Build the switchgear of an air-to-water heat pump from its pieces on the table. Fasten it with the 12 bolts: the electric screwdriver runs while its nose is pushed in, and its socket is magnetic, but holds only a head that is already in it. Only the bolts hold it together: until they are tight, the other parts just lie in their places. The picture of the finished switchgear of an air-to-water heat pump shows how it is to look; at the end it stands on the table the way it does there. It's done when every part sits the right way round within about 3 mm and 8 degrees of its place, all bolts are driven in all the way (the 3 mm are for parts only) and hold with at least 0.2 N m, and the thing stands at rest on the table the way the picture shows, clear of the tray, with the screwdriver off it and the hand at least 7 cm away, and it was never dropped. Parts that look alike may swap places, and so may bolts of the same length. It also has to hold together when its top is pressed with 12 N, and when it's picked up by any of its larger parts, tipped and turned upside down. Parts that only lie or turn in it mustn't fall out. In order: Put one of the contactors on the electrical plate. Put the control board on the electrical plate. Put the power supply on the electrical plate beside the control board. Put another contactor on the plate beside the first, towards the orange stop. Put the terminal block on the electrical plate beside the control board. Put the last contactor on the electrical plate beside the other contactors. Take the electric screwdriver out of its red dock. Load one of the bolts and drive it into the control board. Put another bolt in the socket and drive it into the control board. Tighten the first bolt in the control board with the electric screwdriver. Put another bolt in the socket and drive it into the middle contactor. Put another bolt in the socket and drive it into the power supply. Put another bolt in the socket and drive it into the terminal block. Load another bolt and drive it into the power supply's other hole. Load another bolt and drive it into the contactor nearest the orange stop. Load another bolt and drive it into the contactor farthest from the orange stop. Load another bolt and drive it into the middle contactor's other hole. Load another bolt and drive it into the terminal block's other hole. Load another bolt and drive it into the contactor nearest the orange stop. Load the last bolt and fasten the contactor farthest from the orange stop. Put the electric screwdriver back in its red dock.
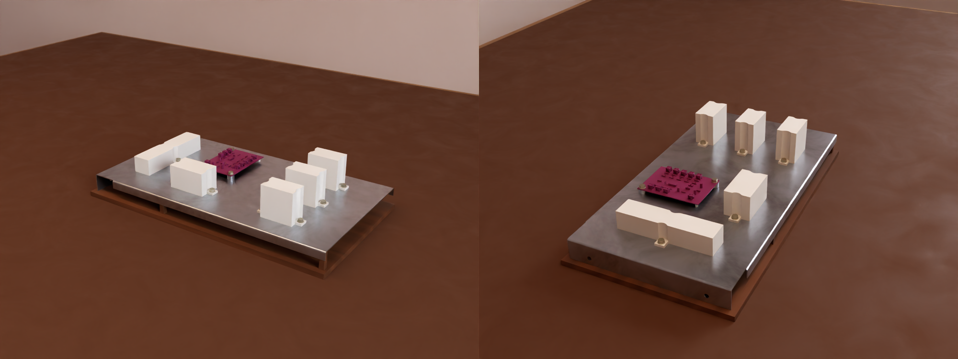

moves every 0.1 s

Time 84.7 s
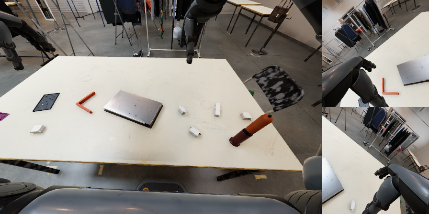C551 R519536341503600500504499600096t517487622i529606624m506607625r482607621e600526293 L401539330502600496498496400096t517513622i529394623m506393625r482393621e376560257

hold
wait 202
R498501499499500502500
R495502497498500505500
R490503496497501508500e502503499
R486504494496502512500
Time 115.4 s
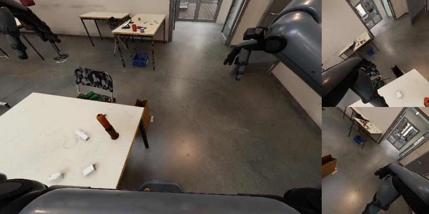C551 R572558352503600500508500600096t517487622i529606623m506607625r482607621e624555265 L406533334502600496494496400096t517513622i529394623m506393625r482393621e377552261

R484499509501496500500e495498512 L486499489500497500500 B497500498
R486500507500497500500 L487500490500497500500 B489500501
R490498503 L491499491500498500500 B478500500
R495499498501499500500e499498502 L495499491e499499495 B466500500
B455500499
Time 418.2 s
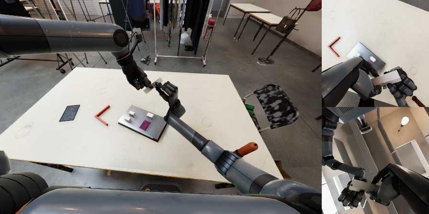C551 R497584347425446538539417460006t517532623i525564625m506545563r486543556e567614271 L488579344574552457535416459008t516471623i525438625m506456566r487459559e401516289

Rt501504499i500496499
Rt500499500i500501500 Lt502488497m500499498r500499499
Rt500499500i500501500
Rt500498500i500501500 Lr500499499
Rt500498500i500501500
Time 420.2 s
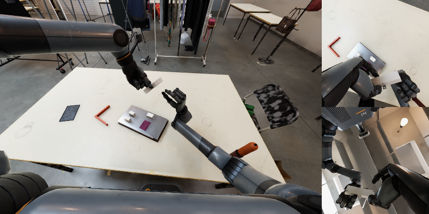C551 R507591342425446538539417460018t516522623i526571625m506543574r487540567e574615265 L488578344574552457535416459008t517471623i525439625m506455563r486457556e401516289

hold
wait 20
Li499512496
hold
hold
Li499513496
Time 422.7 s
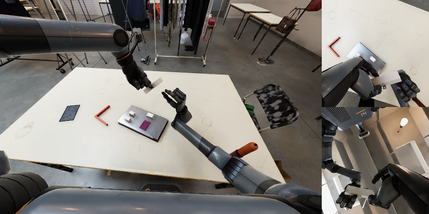C551 R507591342425446538539417460018t516522623i526571625m506543574r487540567e573615265 L488578344574552457535416459008t517471623i525438625m506455563r486457556e401516289

hold
hold
hold
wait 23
L501501503502503500500
L502502509503507499500
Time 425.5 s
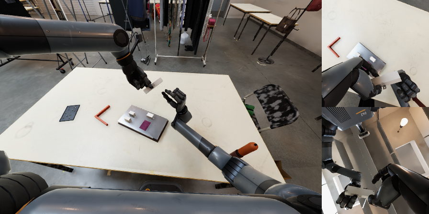C551 R507591342425446538539417460018t516522623i526571625m506543574r487540567e573615266 L488579344573553456535416457008t517471623i525438625m506455563r486457556e402516290

L504502518506512497500
L506502527509517496500e514508516
L508505534512523495500
L511507539515529494500
L511509539517531493500
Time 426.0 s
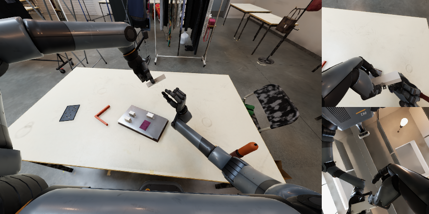C551 R507591342425446538539417460018t516522623i526571625m506543574r487540567e573615265 L490581358558557441508425435008t517471623i525438625m506455563r486457556e410523300

L510511535517532493500
L509515526517532493500e524523518
L509518519518532493500
L508520512518532493500
L507523505517533493500
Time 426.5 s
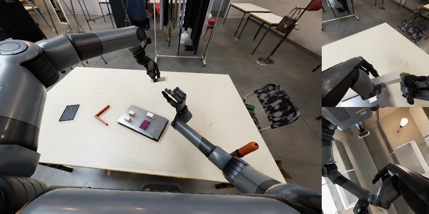C551 R507590342425446538539417460018t516522623i526571625m506543574r487540567e574615265 L492591372527571435455450426008t517471623i525438625m506455563r486457556e422535309

L505529497517533493500e505521505
L505533490517532493500
L504536481517532493500
L503539475517532493500
L503539471516530493500t503488497
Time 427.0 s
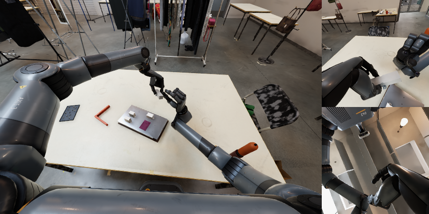C551 R507591342425446538539417460018t516522623i526571625m506543574r487540567e573615265 L492611368501588453413478456008t517471623i525438625m506455563r486457556e421548310

L503539467514528494500e485517493
L501537465513527495500
L500536465513525495500
L499536465512523495500
L497537466511522495500
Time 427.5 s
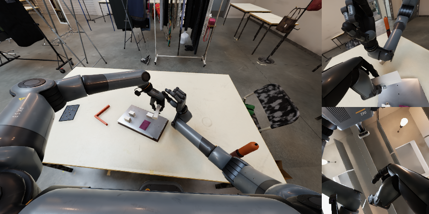C551 R507590342425446538539417460018t516522623i526571625m506543574r487540567e574615265 L493632352493597478400493500008t517471623i525438625m506455563r486457556e412557305

L497536475508516497500e495515494
L499534487504509498500
L502529495502504499500
L501525498
L500517499
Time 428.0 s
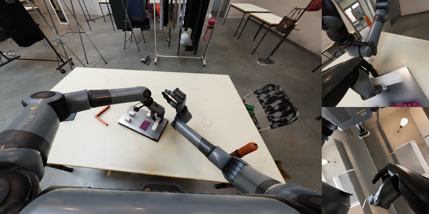C551 R507591342425446538539417460018t516522623i526571625m506543574r487540567e573615265 L493650346494599488401496516008t517471623i525438625m506455563r486457556e412567303

L499512500
L499507500
hold
hold
hold
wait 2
